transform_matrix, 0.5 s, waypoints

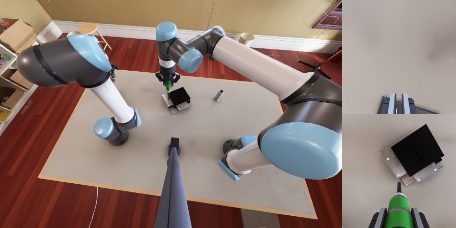R 335 75 320, 3 0 -100, 0 -100 0, 31. L 528 568 121, 1 0 -100, -100 8 -1, 7. Camera -100 7 842, 42 5 -91, 12 -99 0
right matrix: 0.999 0.000 0.032 0.335 0.000 -1.000 -0.003 0.075 0.032 0.003 -0.999 0.320; gripper: 0.031
left matrix: -0.084 -0.996 0.011 0.528 -0.996 0.084 -0.003 0.568 0.002 -0.012 -1.000 0.121; gripper: 0.007

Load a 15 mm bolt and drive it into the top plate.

right matrix: 0.999 0.001 0.033 0.322 0.001 -1.000 -0.001 0.154 0.033 0.001 -0.999 0.325; gripper: 0.000
left matrix: -0.388 -0.921 0.006 0.540 -0.921 0.388 -0.001 0.647 -0.002 -0.006 -1.000 0.080; gripper: 0.009
